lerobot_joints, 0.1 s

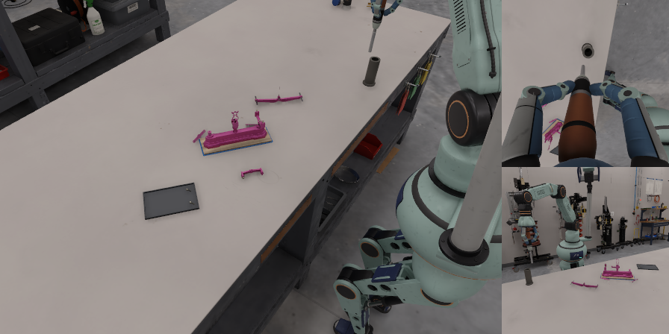R joints 49 31 72 6 71 156, 380 -433 288, -1 -2 -100, -90 44 0, 22, tips 0 -26 145, 14 6 142, -15 7 142. Torso joints 253. Base. Camera -13 787 836, 42 -55 -73, -80 -60 -1
{"j1.pos": 48.6, "j2.pos": 30.7, "j3.pos": 71.8, "j4.pos": 5.6, "j5.pos": 70.9, "j6.pos": 156.4, "grip.pos": 16, "thumb_x.pos": 0.0, "thumb_y.pos": -25.8, "thumb_z.pos": 145.3, "index_x.pos": 14.0, "index_y.pos": 6.5, "index_z.pos": 142.1, "middle_x.pos": -14.6, "middle_y.pos": 6.8, "middle_z.pos": 142.2, "t1.pos": 253.0, "forward.pos": 0.0, "left.pos": 0.0, "turn_left.pos": 0.0}

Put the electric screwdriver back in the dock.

{"j1.pos": 51.3, "j2.pos": 33.0, "j3.pos": 69.1, "j4.pos": 6.4, "j5.pos": 71.1, "j6.pos": 156.4, "grip.pos": 5, "thumb_x.pos": -1.0, "thumb_y.pos": 5.0, "thumb_z.pos": 127.4, "index_x.pos": -3.9, "index_y.pos": -10.5, "index_z.pos": 127.1, "middle_x.pos": 4.3, "middle_y.pos": -11.2, "middle_z.pos": 126.3, "t1.pos": 253.1, "forward.pos": 0.0, "left.pos": 0.0, "turn_left.pos": 0.0}
